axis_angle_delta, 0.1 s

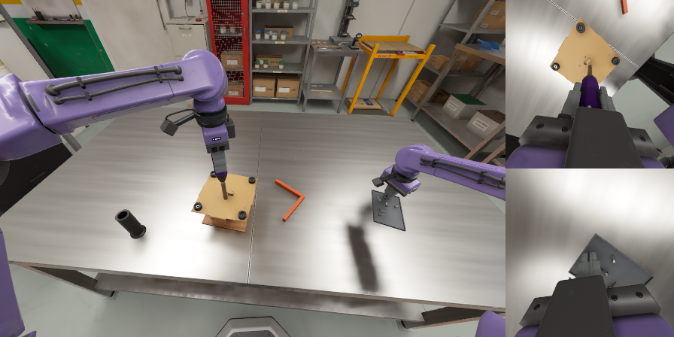R 526 -537 23, 9 -21 -97, -93 -36 -1, 3. L 487 67 254, 0 0 -100, -97 -25 0, 34. Base. Head -3 45. Camera 131 -4 583, 71 -3 -71, -5 -100 0

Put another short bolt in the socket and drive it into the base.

right position: -0.9 2.5 2.3; rotation: 0.98 0.12 -0.16 4.7; gripper: 0.0
left position: -0.2 -0.3 2.0; rotation: -0.16 0.02 0.99 1.5; gripper: 2.4
base: 0.0 0.0 0.0
head: -0.1 0.0
